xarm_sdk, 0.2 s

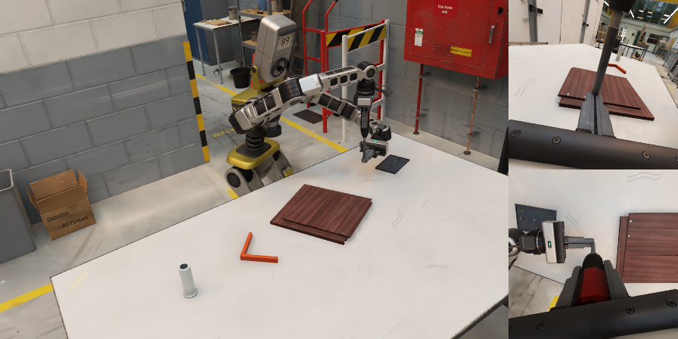R 491 -5 289, 0 0 -100, 28 -96 0, 32. L 490 5 121, 1 -99 -14, -100 -1 0, 1. Base. Camera 1095 -1466 982, -55 68 -49, 81 58 -11
right.set_servo_cartesian([491.3, -5.1, 289.4, -179.8, 0.2, 16.1])
right.set_gripper_position(248)
left.set_servo_cartesian([490.3, 5.2, 121.3, 179.8, -82.2, -89.5])
left.set_gripper_position(9)
base.move(0.0, 0.0, 0.0)

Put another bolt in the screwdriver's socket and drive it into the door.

right.set_servo_cartesian([491.1, -5.4, 290.3, -180.0, 0.2, 16.2])
right.set_gripper_position(0)
left.set_servo_cartesian([489.7, 5.4, 121.1, 179.8, -82.2, -89.5])
left.set_gripper_position(2)
